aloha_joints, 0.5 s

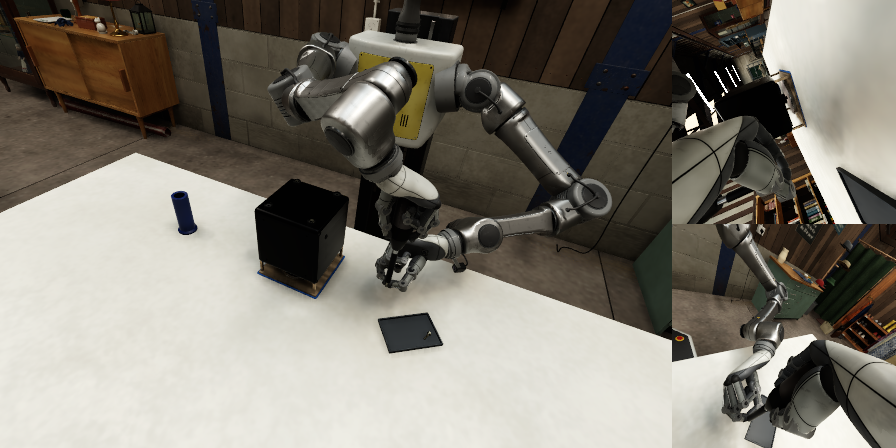R joints 91 3 -41 49 98 -92 -56, 632 205 223, -1 -1 -100, -52 85 0, 27, tips 15 27 134, 26 69 136, 7 70 135, -12 47 60. L joints 19 61 -43 121 19 -8 -42, 632 203 82, 95 -16 -27, 16 99 -5, 0, tips 19 -45 122, 20 -58 123, 7 -48 70, -11 -45 62. Torso joints 609. Base. Camera 1117 276 599, -73 -30 -62, -43 90 7
[0.326, 1.064, -0.755, 2.108, 0.338, -0.147, -0.731, 0.00, 0.019, -0.045, 0.122, 0.020, -0.058, 0.123, 0.007, -0.048, 0.070, -0.011, -0.045, 0.062, 1.596, 0.046, -0.724, 0.861, 1.718, -1.613, -0.975, 0.26, 0.015, 0.027, 0.134, 0.026, 0.069, 0.136, 0.007, 0.070, 0.135, -0.012, 0.047, 0.060, 0.609, 0.000, 0.000, 0.000]

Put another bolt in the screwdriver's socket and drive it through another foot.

[0.331, 1.070, -0.763, 2.104, 0.302, -0.139, -0.691, 0.00, 0.017, -0.049, 0.120, 0.020, -0.055, 0.122, 0.007, -0.048, 0.070, -0.011, -0.045, 0.062, 1.595, 0.053, -0.725, 0.871, 1.720, -1.604, -0.957, 0.12, 0.017, 0.057, 0.124, 0.024, 0.056, 0.131, 0.007, 0.056, 0.129, -0.012, 0.047, 0.060, 0.607, 0.000, 0.000, 0.000]
